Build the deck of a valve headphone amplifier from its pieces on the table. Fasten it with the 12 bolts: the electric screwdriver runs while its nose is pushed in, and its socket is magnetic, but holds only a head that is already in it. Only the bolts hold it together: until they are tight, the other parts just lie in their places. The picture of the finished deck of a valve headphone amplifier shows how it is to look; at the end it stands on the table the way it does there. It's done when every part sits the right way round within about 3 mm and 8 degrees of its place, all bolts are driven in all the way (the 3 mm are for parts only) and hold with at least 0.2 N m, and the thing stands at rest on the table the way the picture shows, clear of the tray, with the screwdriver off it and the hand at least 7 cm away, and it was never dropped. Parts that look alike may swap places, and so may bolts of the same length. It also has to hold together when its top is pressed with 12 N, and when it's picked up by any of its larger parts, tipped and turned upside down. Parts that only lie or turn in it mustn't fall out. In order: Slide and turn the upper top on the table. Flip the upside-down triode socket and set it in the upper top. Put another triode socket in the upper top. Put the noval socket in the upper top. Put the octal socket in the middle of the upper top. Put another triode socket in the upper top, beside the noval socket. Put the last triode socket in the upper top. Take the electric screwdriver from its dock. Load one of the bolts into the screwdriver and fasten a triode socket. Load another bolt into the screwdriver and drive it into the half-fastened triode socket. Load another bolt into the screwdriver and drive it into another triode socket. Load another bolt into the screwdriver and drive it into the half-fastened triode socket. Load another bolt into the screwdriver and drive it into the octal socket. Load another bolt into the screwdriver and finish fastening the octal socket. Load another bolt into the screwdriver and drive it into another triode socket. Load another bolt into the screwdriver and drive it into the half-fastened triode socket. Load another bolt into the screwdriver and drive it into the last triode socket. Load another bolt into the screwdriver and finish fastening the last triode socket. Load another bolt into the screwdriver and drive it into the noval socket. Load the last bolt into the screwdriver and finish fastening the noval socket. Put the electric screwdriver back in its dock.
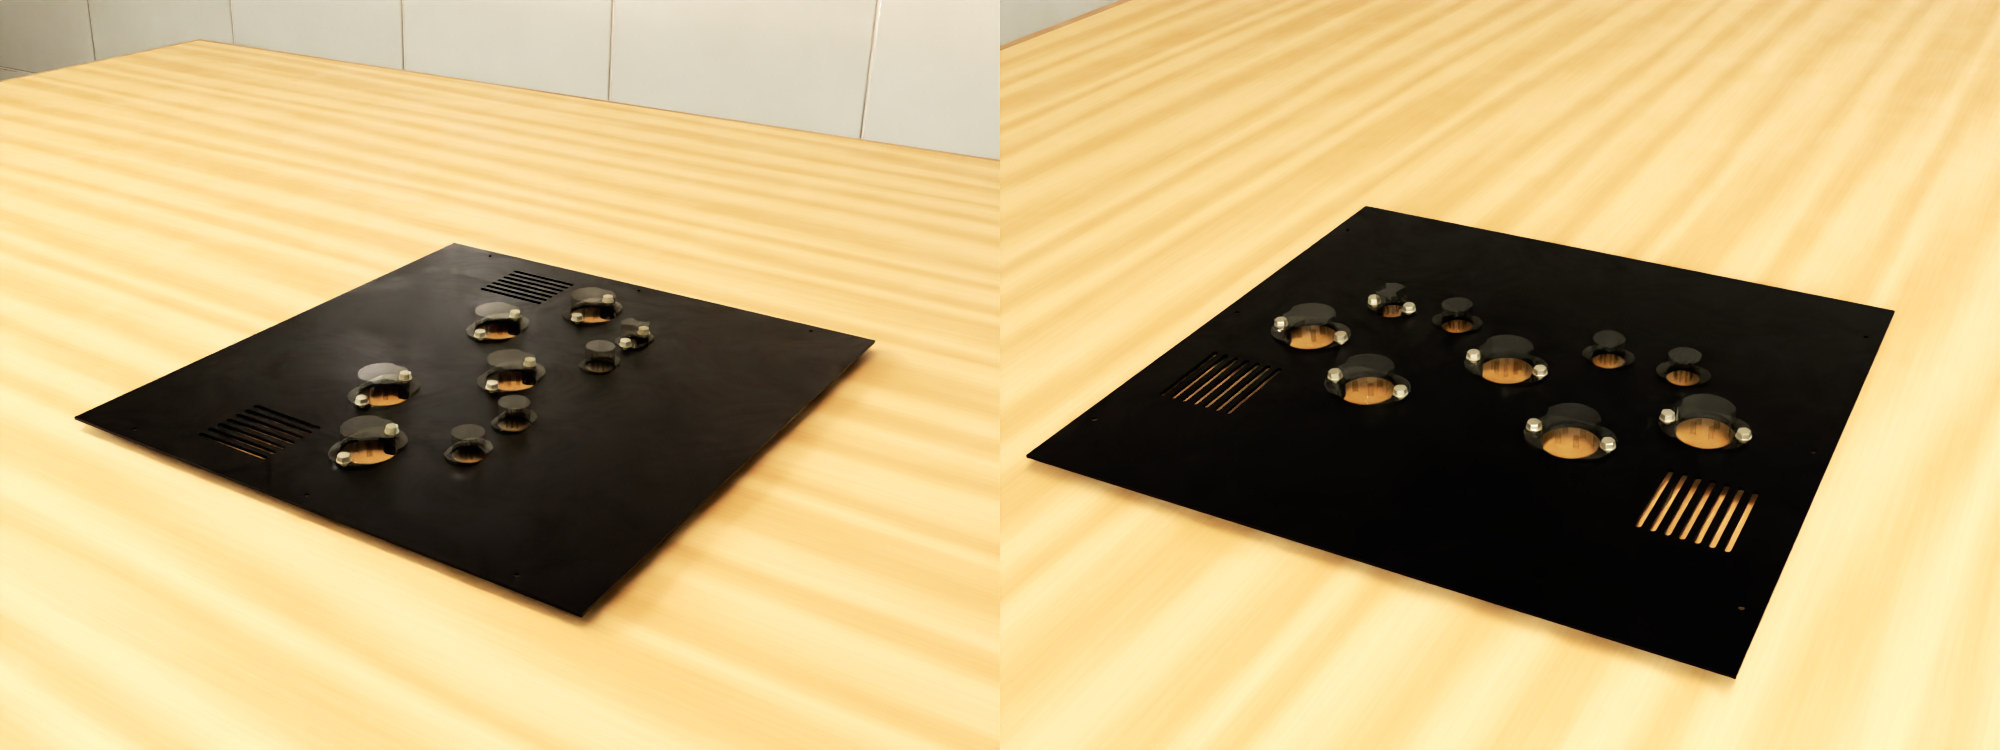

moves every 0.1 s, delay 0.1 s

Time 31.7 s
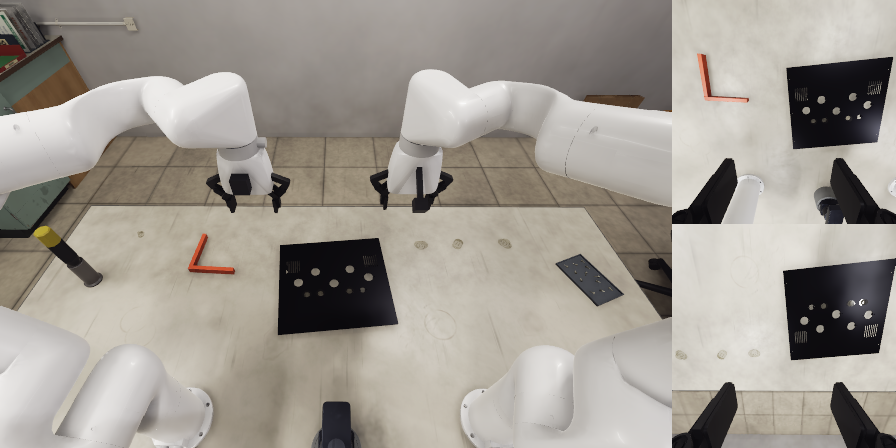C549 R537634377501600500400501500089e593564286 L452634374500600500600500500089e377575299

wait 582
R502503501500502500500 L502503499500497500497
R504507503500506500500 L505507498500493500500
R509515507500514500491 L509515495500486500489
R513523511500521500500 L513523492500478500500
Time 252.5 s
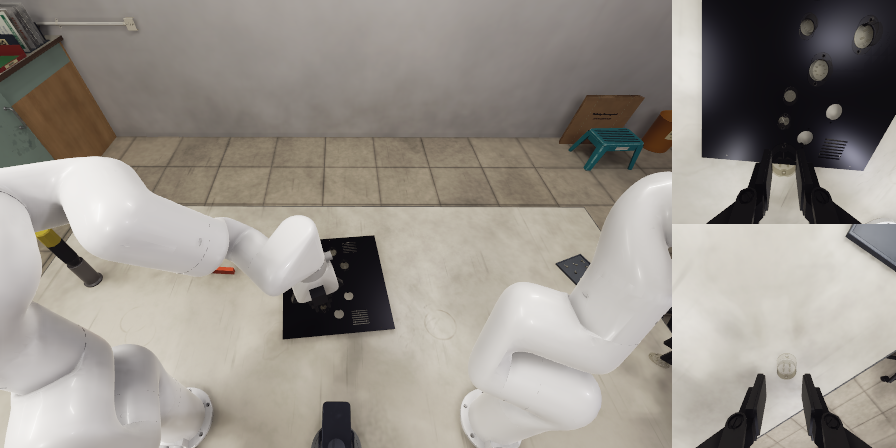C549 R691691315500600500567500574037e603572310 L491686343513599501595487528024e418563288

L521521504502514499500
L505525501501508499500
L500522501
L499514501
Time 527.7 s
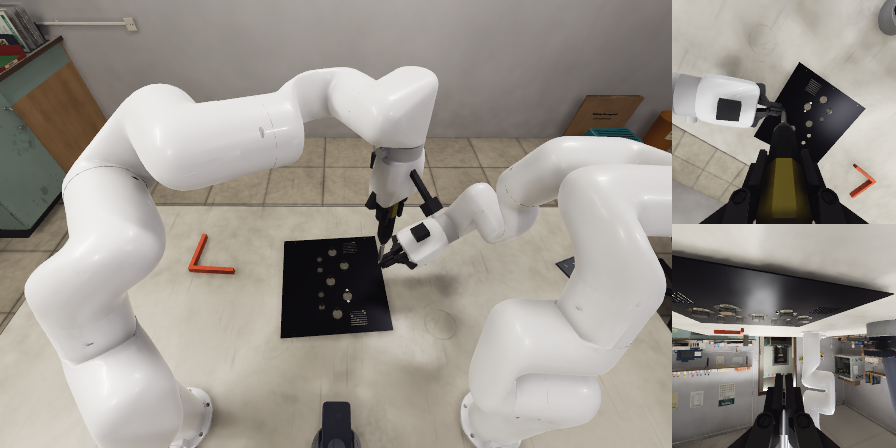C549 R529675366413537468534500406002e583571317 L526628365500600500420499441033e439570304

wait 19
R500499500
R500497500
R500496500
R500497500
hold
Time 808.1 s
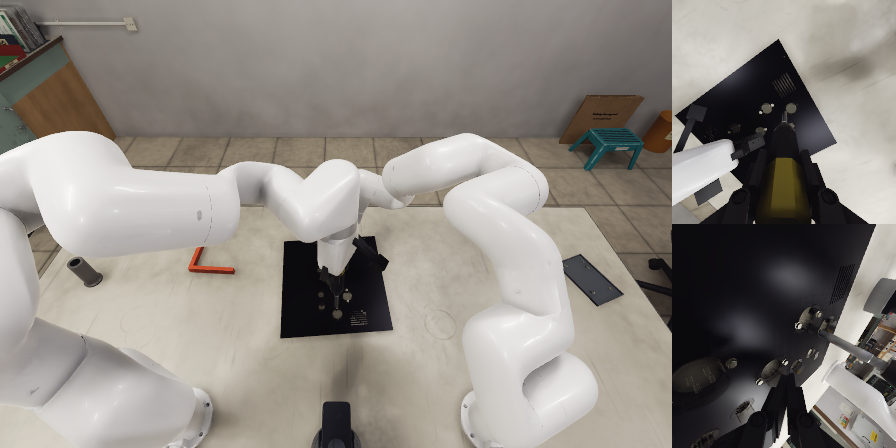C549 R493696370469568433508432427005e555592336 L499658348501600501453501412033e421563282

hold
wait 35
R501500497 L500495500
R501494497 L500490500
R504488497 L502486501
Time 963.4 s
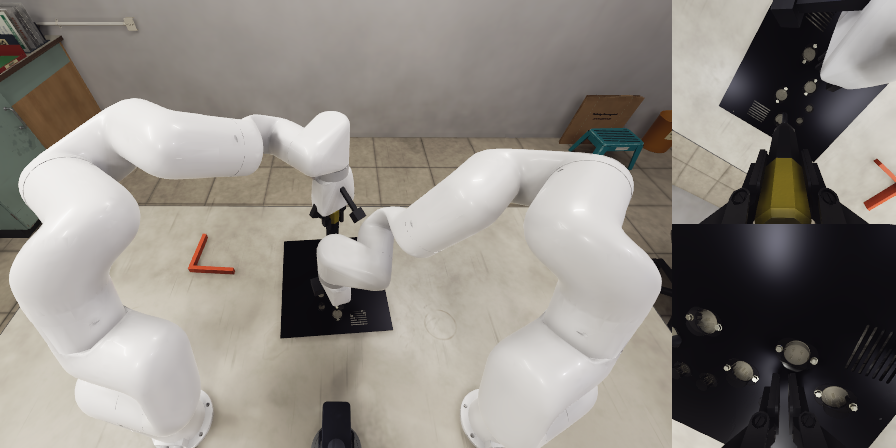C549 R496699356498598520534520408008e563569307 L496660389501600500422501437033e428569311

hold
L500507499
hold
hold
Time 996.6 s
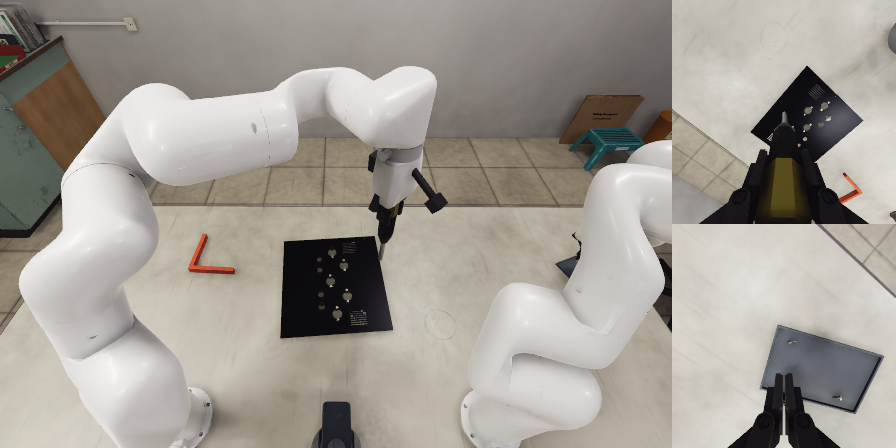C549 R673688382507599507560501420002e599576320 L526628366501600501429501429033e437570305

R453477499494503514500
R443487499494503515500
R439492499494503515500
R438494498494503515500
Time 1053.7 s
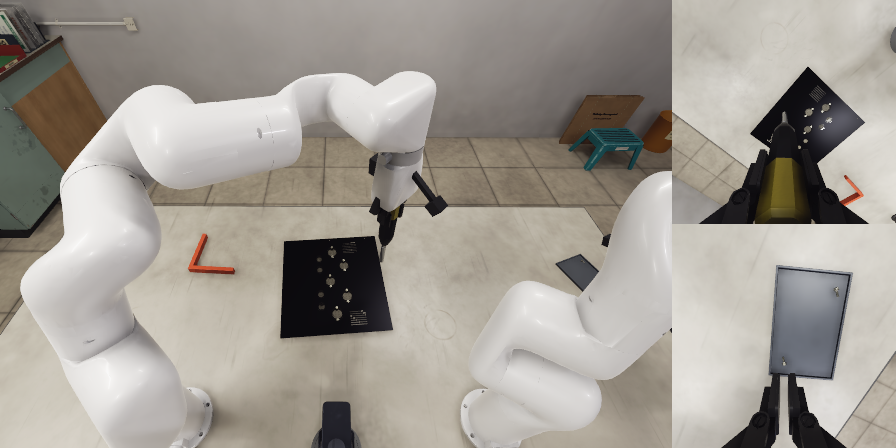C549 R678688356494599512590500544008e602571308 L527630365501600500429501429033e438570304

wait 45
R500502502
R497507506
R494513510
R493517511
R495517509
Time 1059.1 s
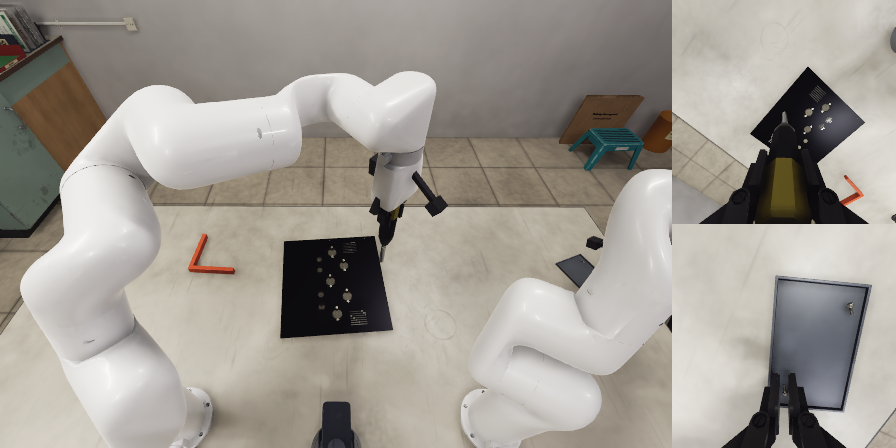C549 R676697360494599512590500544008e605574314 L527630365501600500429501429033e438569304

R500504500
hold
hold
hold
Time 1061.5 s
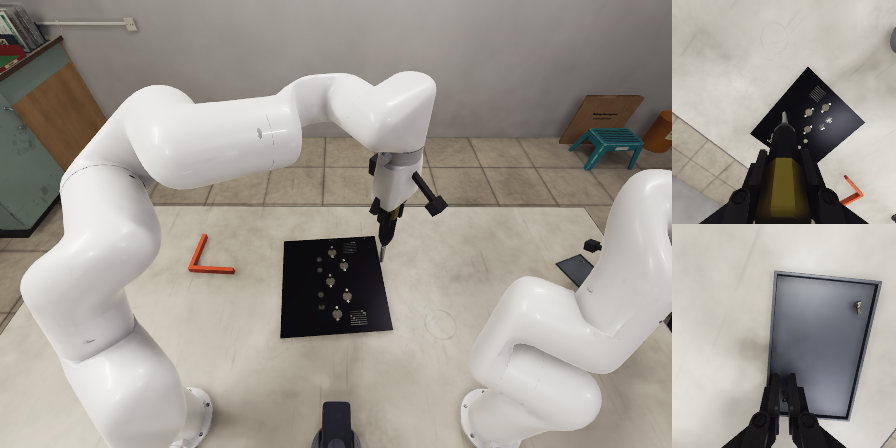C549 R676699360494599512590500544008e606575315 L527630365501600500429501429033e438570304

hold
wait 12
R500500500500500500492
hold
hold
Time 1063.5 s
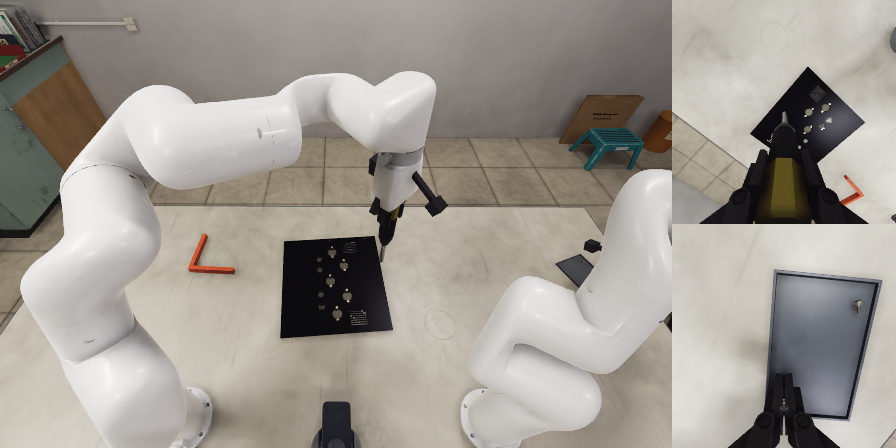C549 R676700360494599512590500544002e606575315 L527630365501600500429501429033e438570304

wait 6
R500497500 L499498500
R500489500 L498495499
R500477501500502501500 L497492499
R499467501499505504500
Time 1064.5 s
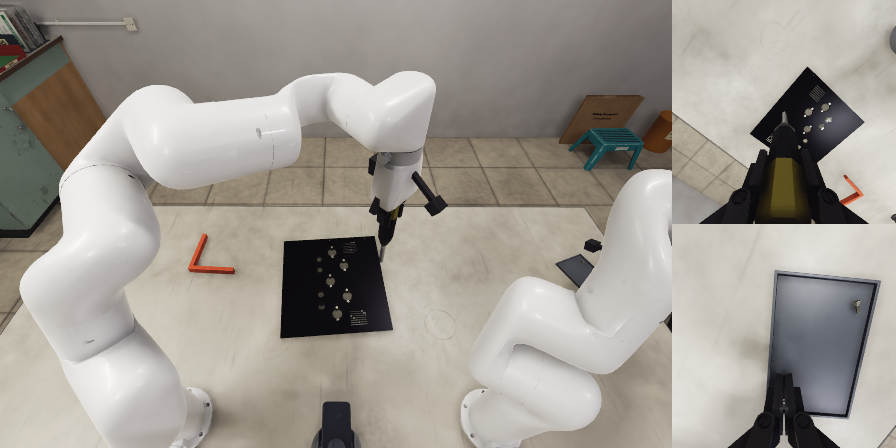C549 R676698360494599512590500544002e605574314 L526629365501600500429501429033e438569304

R494463502497508507500
R481465503494512510500
R465471506492514512500
R453480507491516513500
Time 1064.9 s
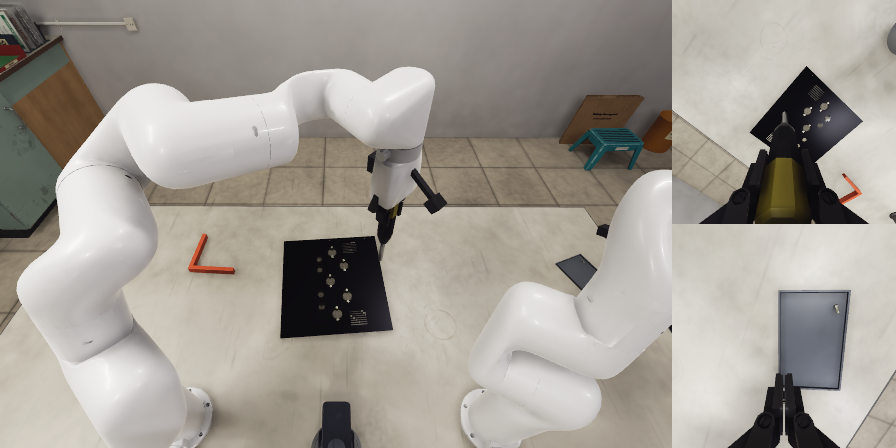C549 R672684361487599510594509533002e601570309 L526628365501600500429501429033e438569304

R446487507491516514500
R445494506490516513500
R445496507489516513500
R517502498503495496500
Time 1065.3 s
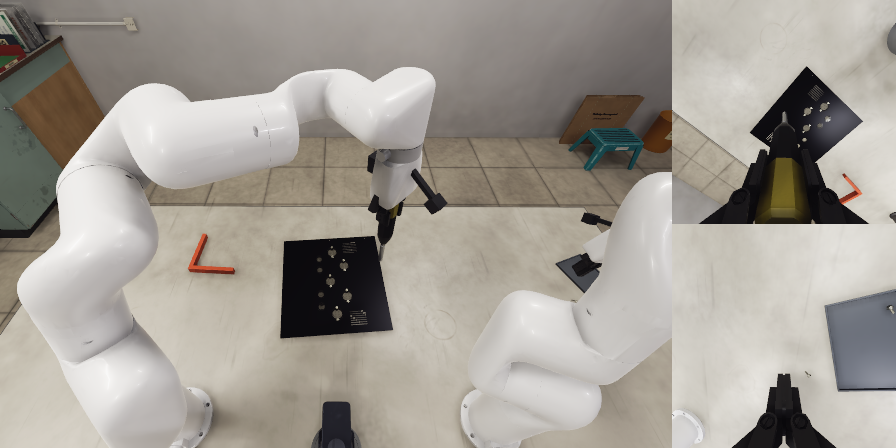C549 R652678363472596502596528509000e596568304 L526628365501600500429501429033e438569304

hold
hold
R492501506 L500499500
R501501499500500500500 L500499500
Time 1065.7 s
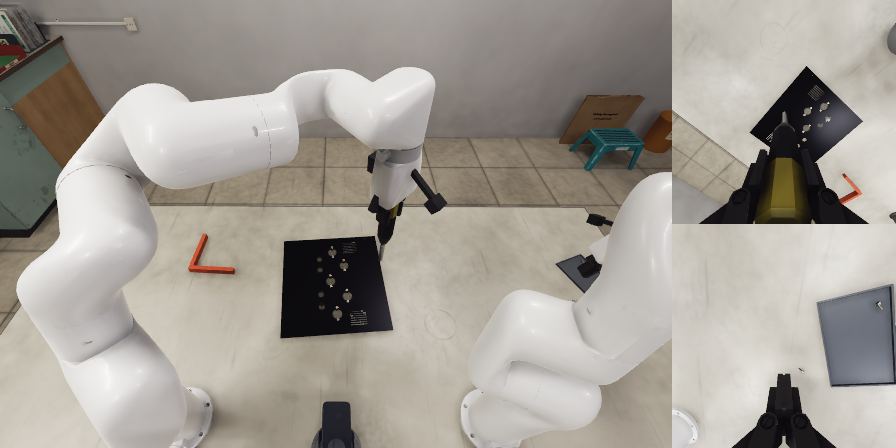C549 R656678363474597504596525515000e596568305 L526628365502600500429501429033e438569304

hold
R499501501
R501500499
hold
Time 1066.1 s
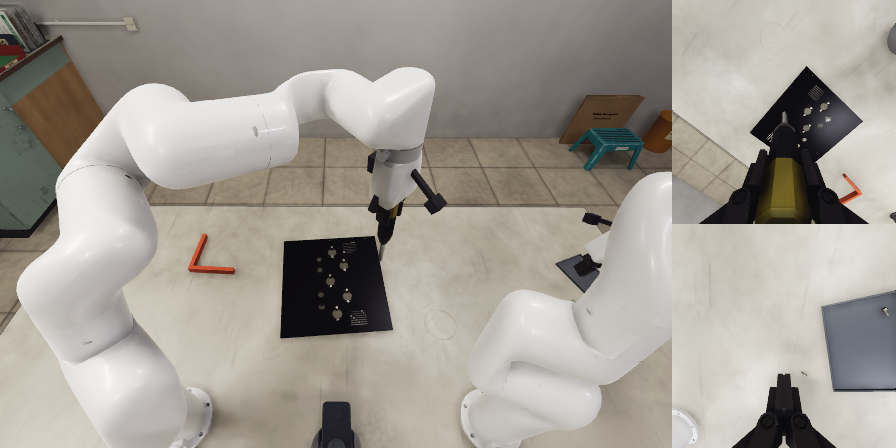C549 R656679363474597504596525515000e597568305 L526628365501600500429501429033e438569304

hold
hold
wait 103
R501502498501496499500
R502504495503490498514
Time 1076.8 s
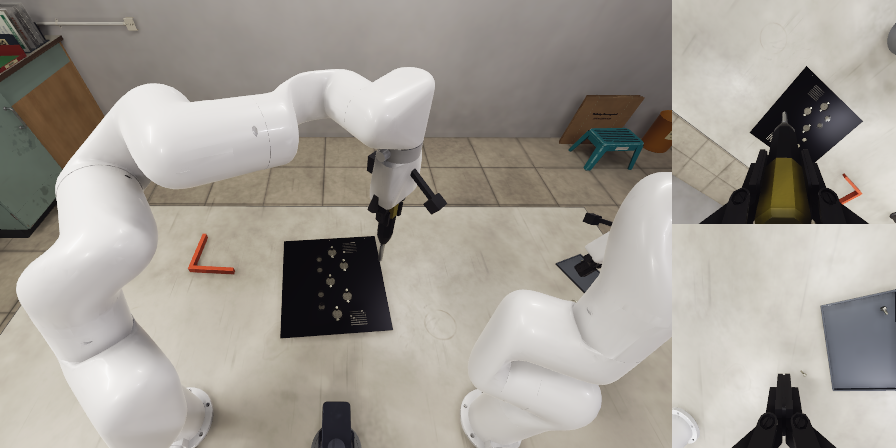C549 R657679363475597504596525515000e597568305 L526628365501600500429501429033e438569304

R504507492504484497506
R505509491506479496507
R506510491506477495500
R505511490506477494500
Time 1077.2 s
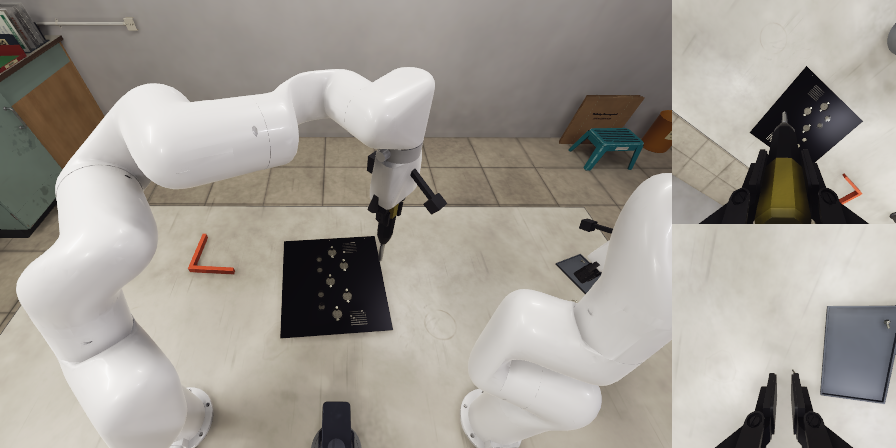C549 R658682360478597505590519540013e597568304 L526628365501600500429501429033e438569304

R506510490506477494500
R506511488505477495504
R507509490505477495500
R506510492504476495500
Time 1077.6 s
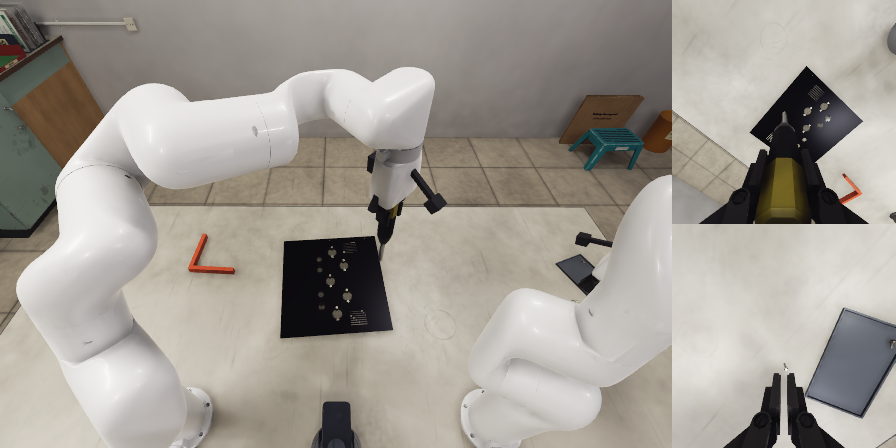C549 R661686356483598506573508568006e597567303 L526628365501600500429501429033e438569304

R505509492503479495500
R504507495503484496500
R503504495502490497500
hold
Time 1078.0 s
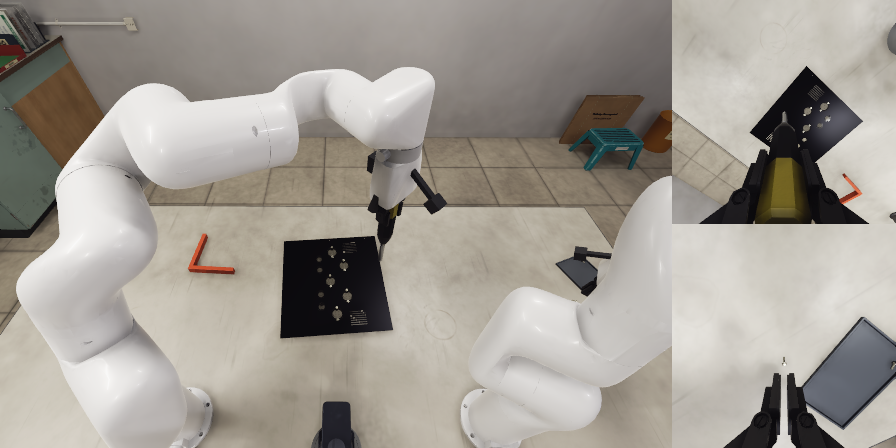C549 R663689353488599507552501585006e598567302 L526628365501600500429501429033e438569304

hold
hold
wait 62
R497504502
R493510505500499500500
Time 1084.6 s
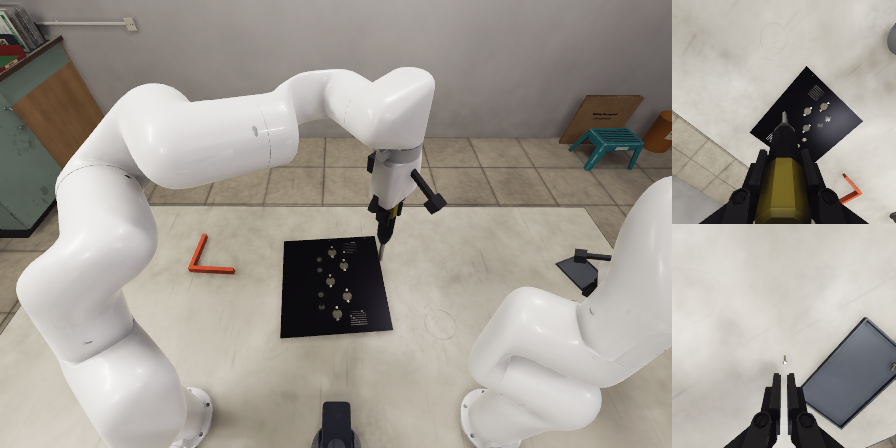C549 R663689353488599507551500586006e598567302 L526628365501600500429501429033e438569304

R488516507
R488517507500499500500
R490516505500499500500
R495512503
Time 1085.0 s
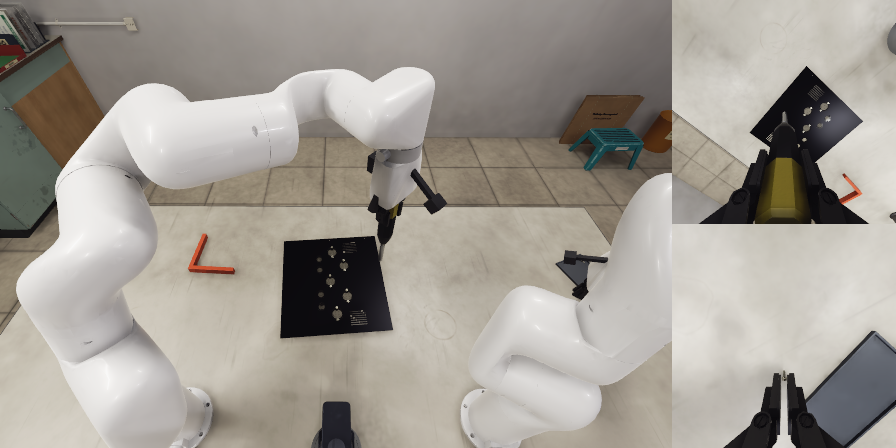C549 R659695355488599506550501587006e598568305 L526628365501600500429501429033e438569304

R499509501
R500507500
R500505501
R500504501
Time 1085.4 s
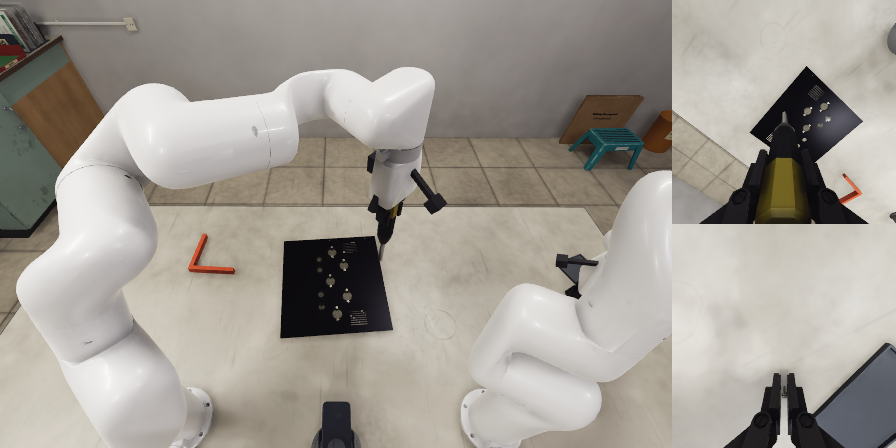C549 R658699356488599506549501587006e599570308 L526628365501600500429501429033e438569304

R500504500
R501504499
R500503499
R500502499
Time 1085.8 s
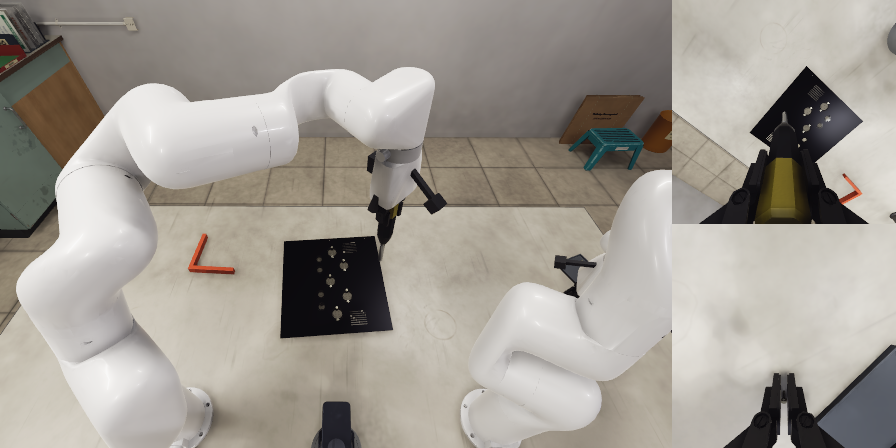C549 R658700356488599506549500587006e600570309 L526628365501600500429501429033e438569304

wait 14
R500501499
R500498500
R500497500
hold
hold
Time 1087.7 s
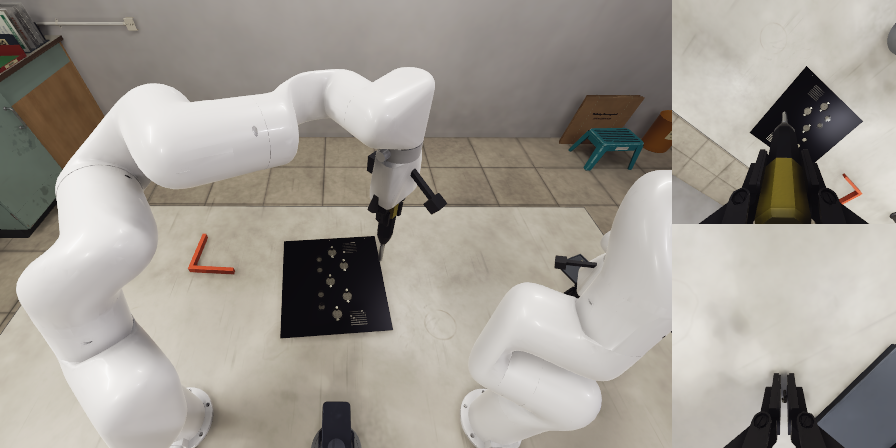C549 R658700356488599506550500587006e600570308 L526628365501600500429501429033e438569304

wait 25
R500501500
R500502500
hold
hold
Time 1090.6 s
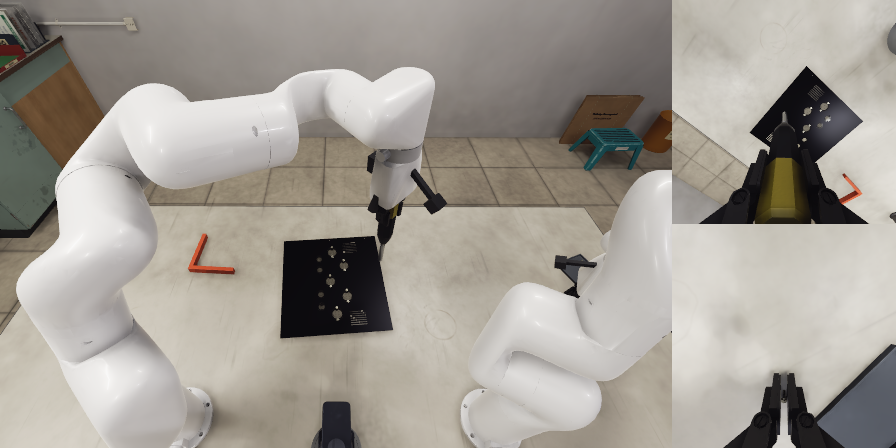C549 R658700356488599506549500587006e600570309 L526628365501600500429501429033e438569304

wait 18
R499499501
R499497501
hold
hold
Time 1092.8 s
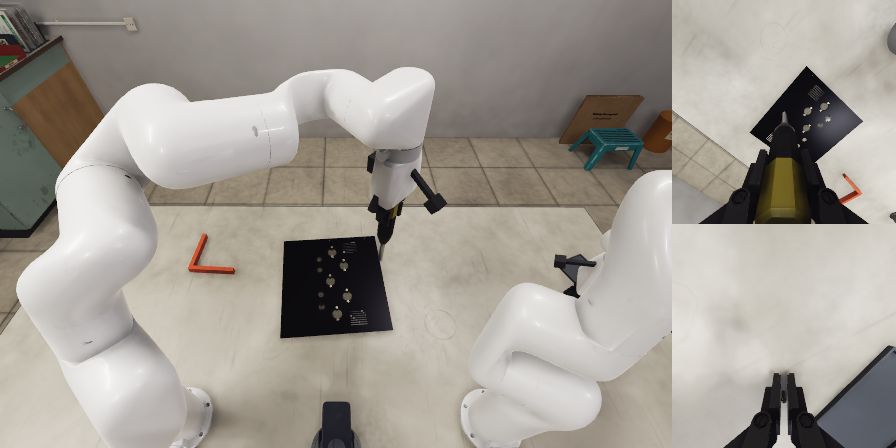C549 R658699356488599507549500587006e600570308 L526628365501600500429501429033e438569304

hold
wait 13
R500501500
R501503499
hold
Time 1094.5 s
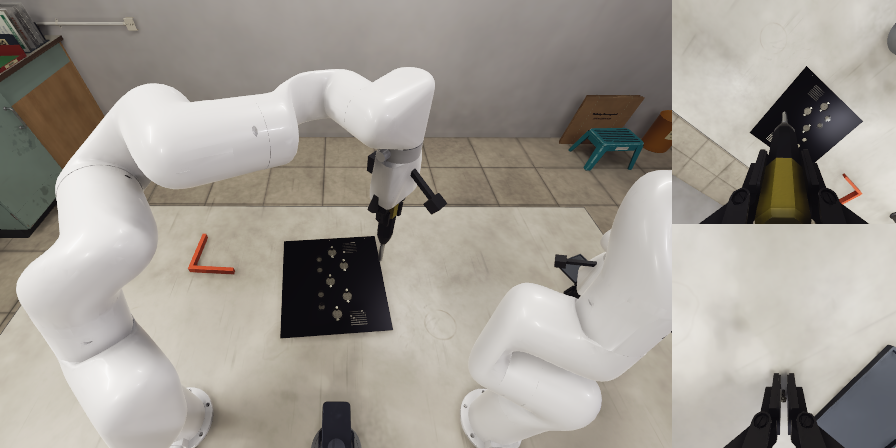C549 R658700356488599506549500587006e600570308 L526628365501600500429501429033e438569304

hold
hold
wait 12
R500500500500499500494
hold
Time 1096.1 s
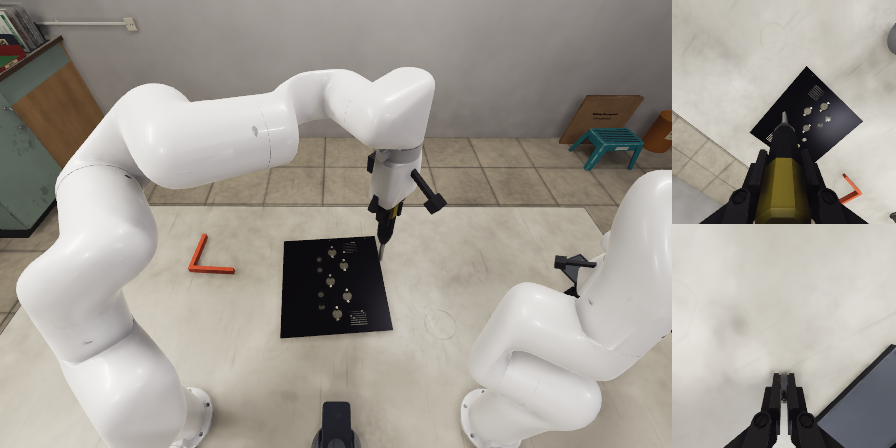C549 R658700356488599506549500587006e600570309 L526628365501600500429501429033e438569304

hold
hold
hold
hold
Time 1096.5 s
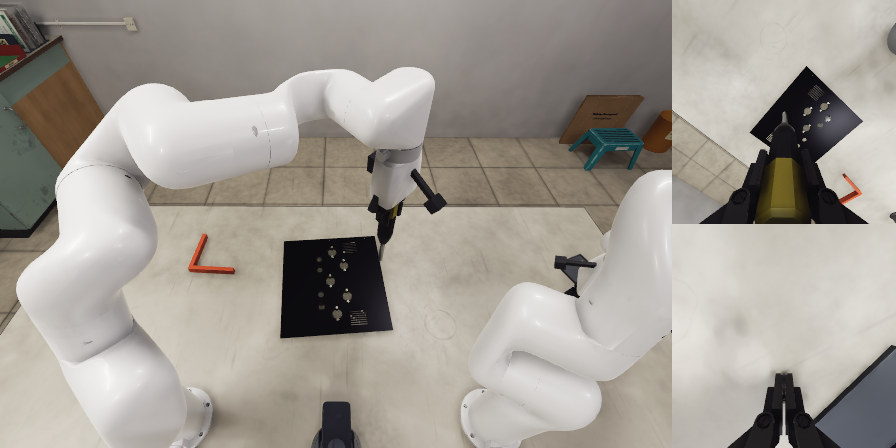C549 R658700356488599506549500587002e600570309 L526628365501600500429501429033e438569304

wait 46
R499495500 L501498500
R499486500
R500476500499502501500 L502498500
R500471499498506504500 L501499500
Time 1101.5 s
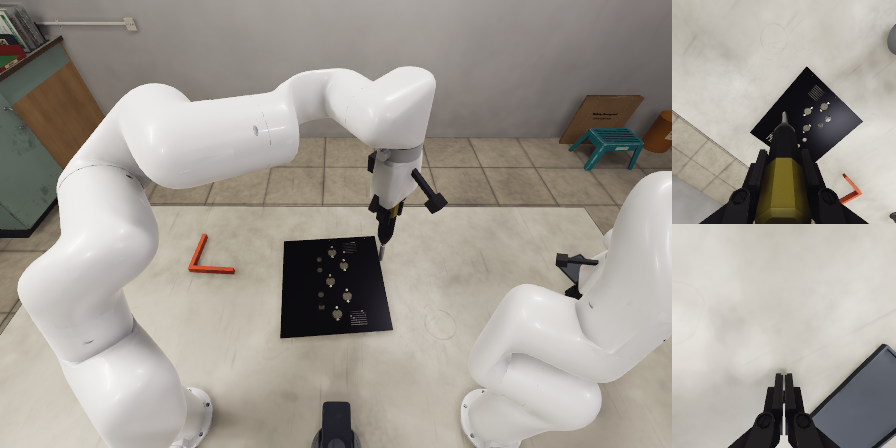C549 R658697356488599506549500587002e599569307 L526628365501600500429501429033e438569304

R493467501496512507500
R482464504493518510500
R467469506490523512500
R455478508488525513500
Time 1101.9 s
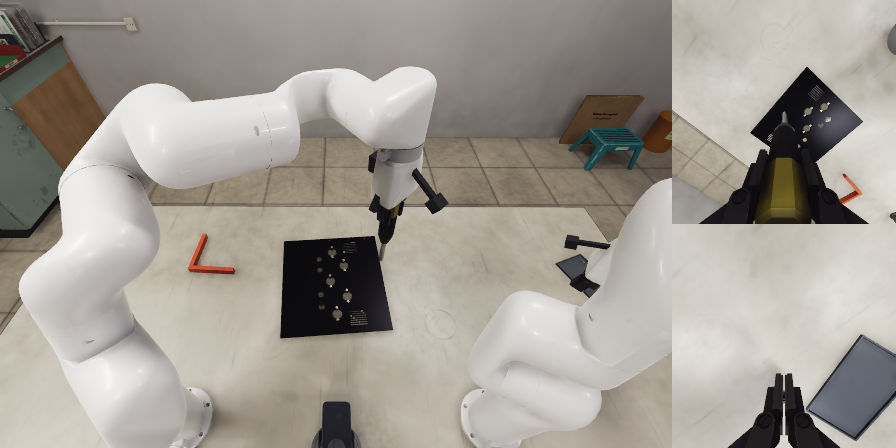C549 R653683356479598503565511575002e595566300 L526628365501600500429501429033e438569304

R447488509487524513500
R444491512486524512500
R445493512484525512500
R444494512483524512500
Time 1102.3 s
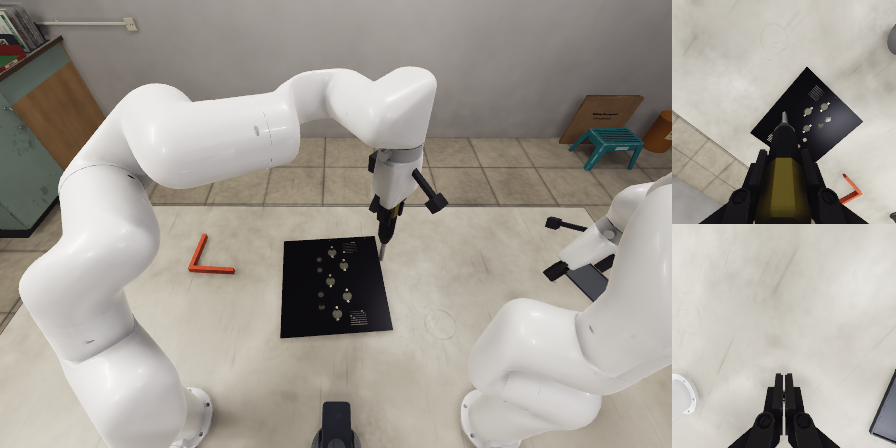C549 R632678360464593496583534545002e592565297 L526628365501600500429501429033e438569304

R445494511483523511500
R444494510482522510500
R443495510481522509500
R444495511480522509500
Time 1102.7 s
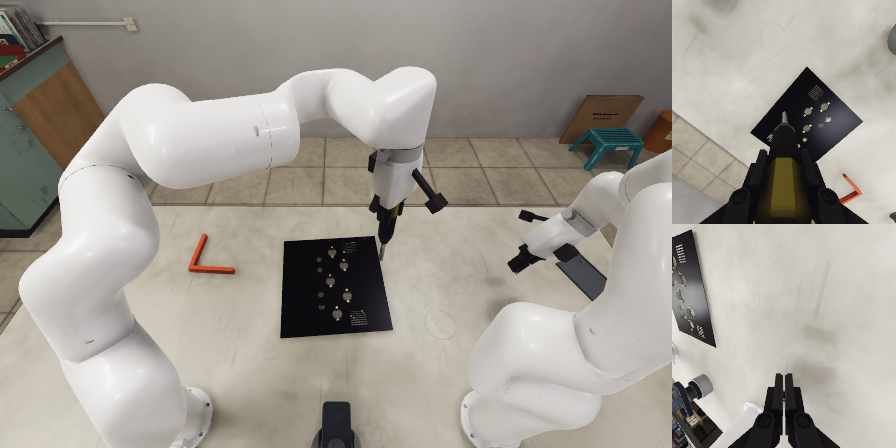C549 R610675364449585488585552506002e590565298 L526628365501600500429501429033e438569304

R443496512479521509500
R444497511479520508500
R444499510478519508500
R444501510477519508500
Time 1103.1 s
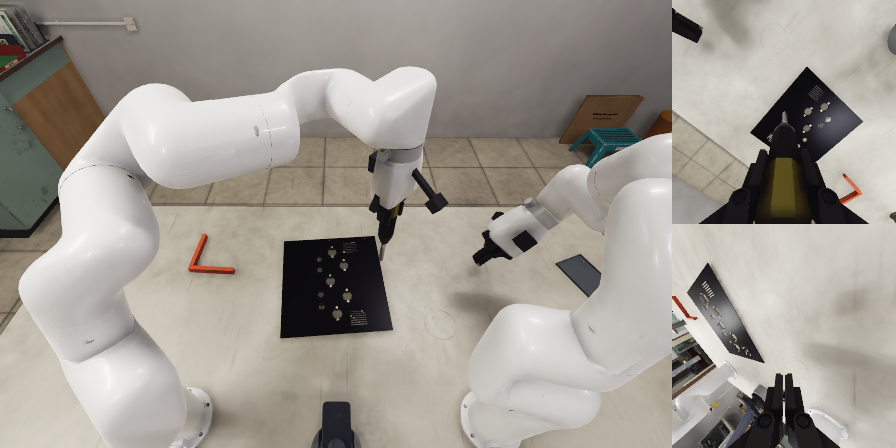C549 R587674369436574481575557466002e588566302 L526628365501600500429501429033e438569304

R446503510476518507500
R447503511475517506500
R446503511474515506500
R445503512474515505500
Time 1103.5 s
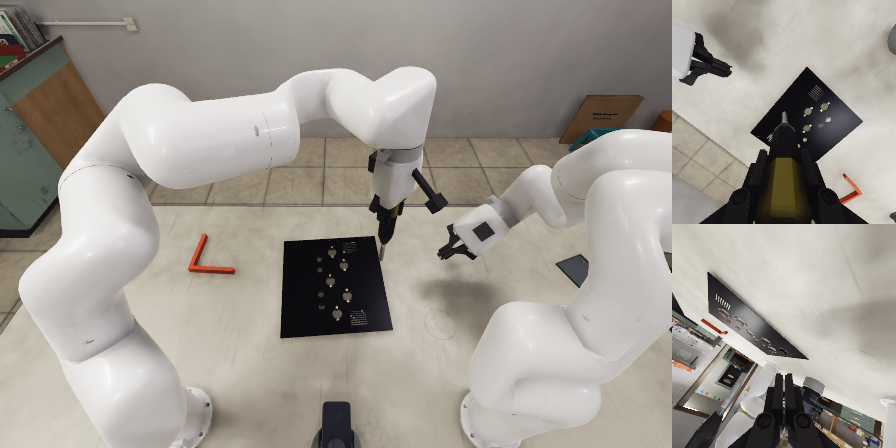C549 R565675373424560475558544431002e587568310 L526628365501600500429501429033e438569304

R444504510474514505500
R446504510474513504500
R449504506474511504500
R456502501478509504500
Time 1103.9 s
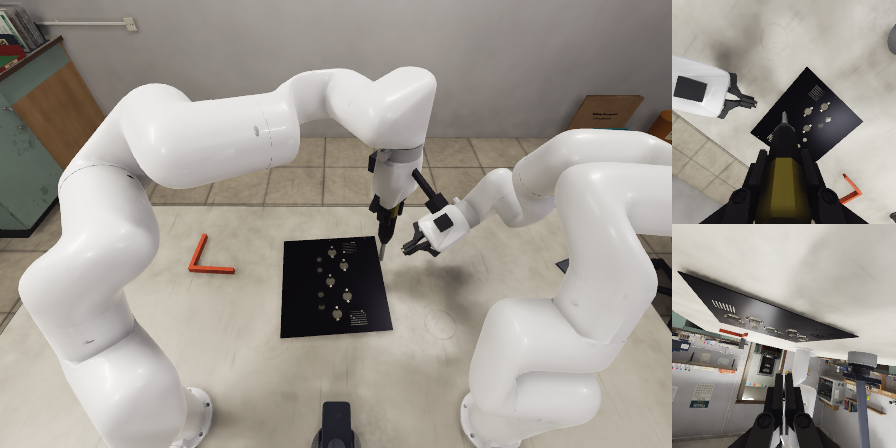C549 R542676377416545470541516410002e584573320 L526628365501600500429501429033e438569304

R468501496484507502500
R475500493492504501500
R484500494
R492500496500500500500
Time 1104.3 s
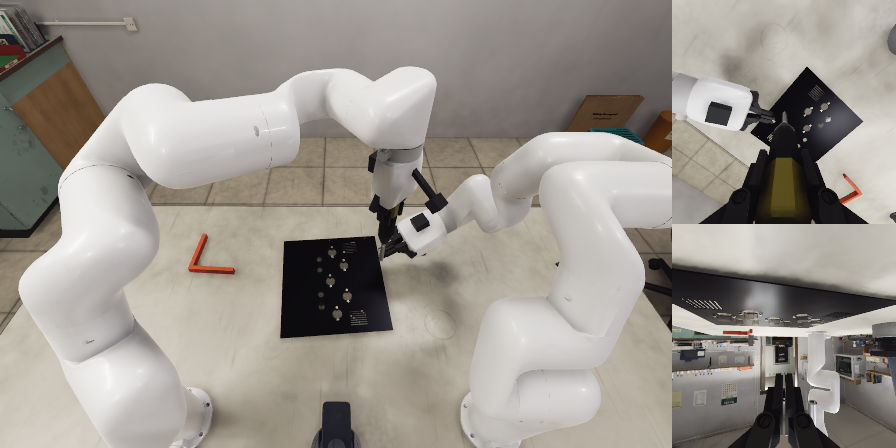C549 R529676375412537468534500406002e581575324 L526628365501600500429501429033e438569304

hold
hold
hold
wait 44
R501500496 L500499500500497500500
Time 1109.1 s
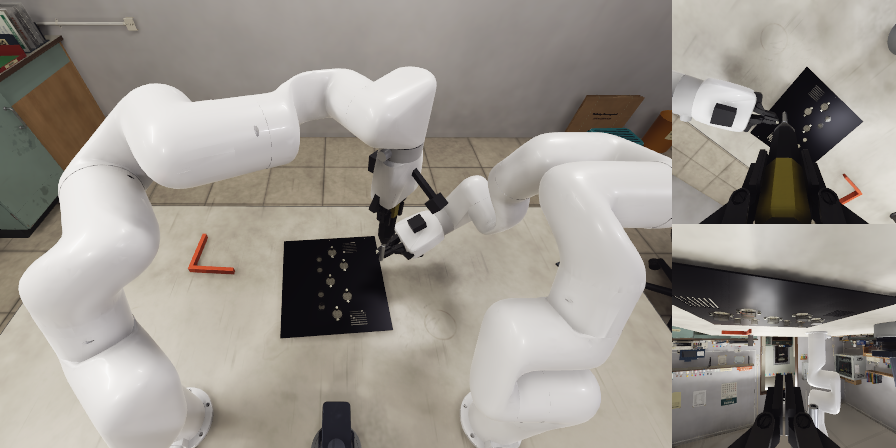C549 R528676375413537468534500406002e581575323 L526628365501600500429501429033e438569304

R503499489 L500499500500490500500
R504499484 L500499500500485500500
R503499482 L501499500500483500500
R502499484 L501498500500487500500
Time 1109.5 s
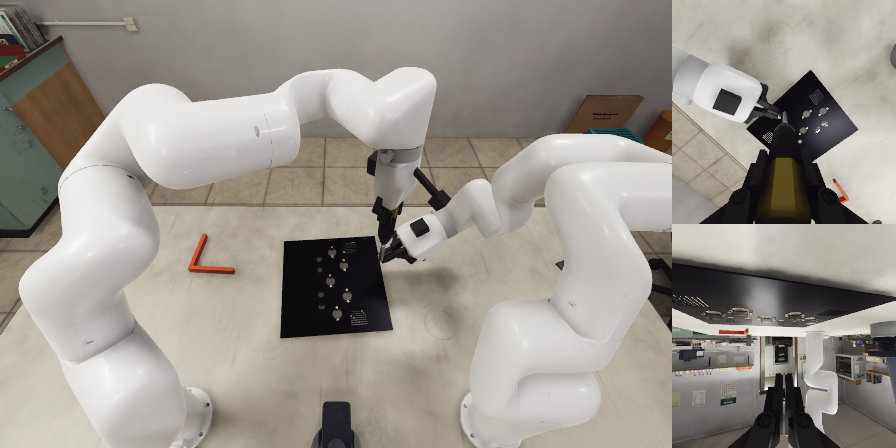C549 R529676370413537468534500406002e581573321 L526628365501600500441501419033e438569304

R501498490 L501498499500494500500
R501498496
hold
L500499500
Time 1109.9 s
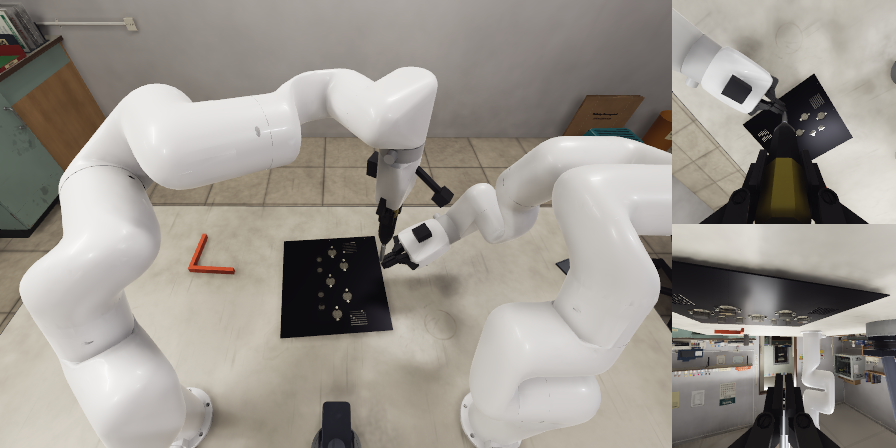C549 R530675366413537468534500406002e581571317 L526628365501600501448501415033e438569304

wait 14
R500499500
R500497500
R501495500
R501496500
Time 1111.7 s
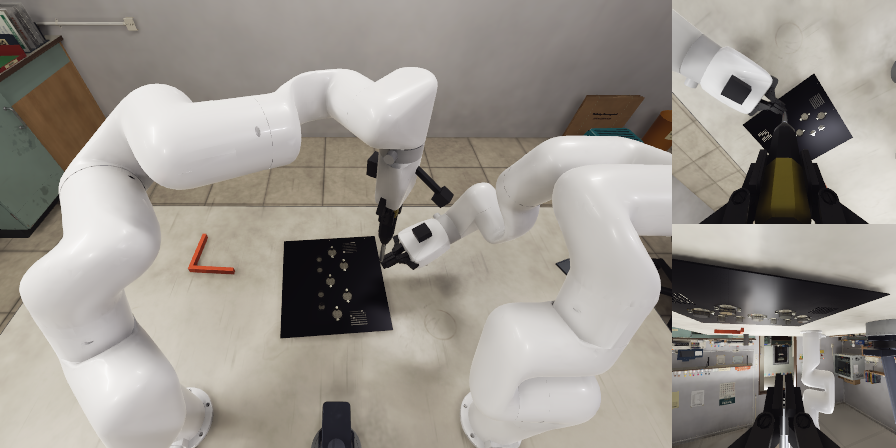C549 R530675366413537468534500406002e581571317 L526628365501600501448501415033e438569304

hold
hold
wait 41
R500500500500500500514
hold
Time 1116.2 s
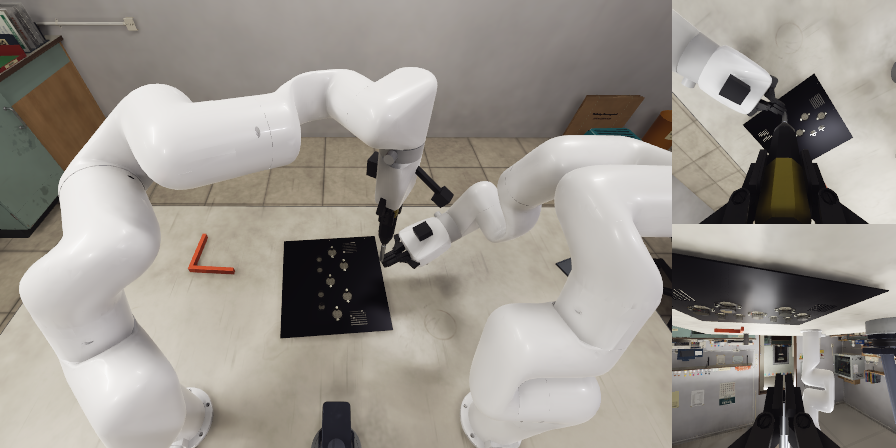C549 R530674366413537468534500406002e581571316 L526628365501600501448501415033e438569304

R500500500500500500504
R503502501
R507503502
R509504504502499500500 L497500499
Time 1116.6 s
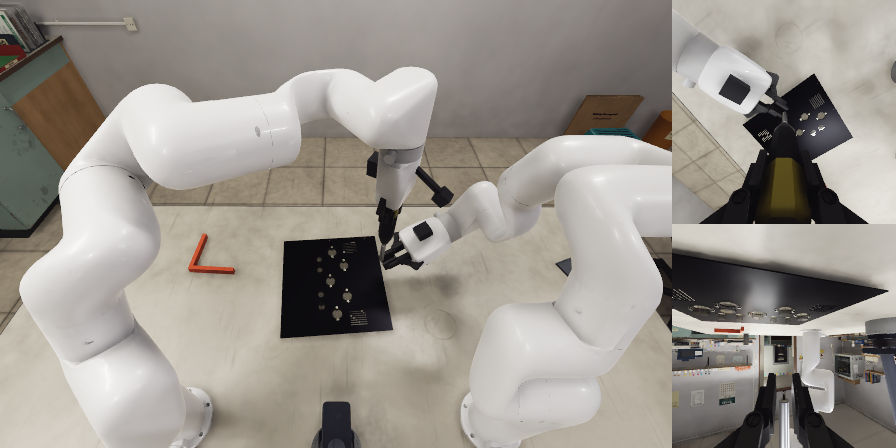C549 R530674366413537468534500406011e581571317 L526628365501600501448501415033e438569304

R505503505506497500500 L492502497
R495505503513493500500 L484506494
R482508502520489500500 L476510490
R470511499524486500500 L468515487
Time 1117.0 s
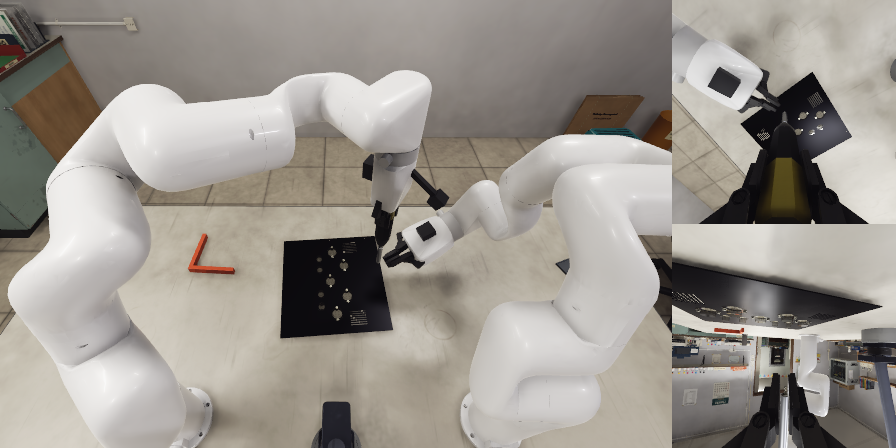C549 R532676368414539468538508408008e582572318 L523629364501600501448501415033e436568302

R465513498527485500500 L464517488500499500500
R463514496528484501500 L463519488
R463516496527484501500 L466519490
R463516497527484501500 L467519488
